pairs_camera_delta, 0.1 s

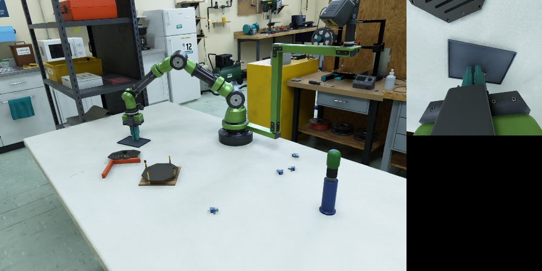R -348 8 1507, 6 92 38, -99 0 16, 7. Camera 590, -6 -92 -38

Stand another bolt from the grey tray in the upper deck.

position x=+0 y=+4 z=+2 grip=+10
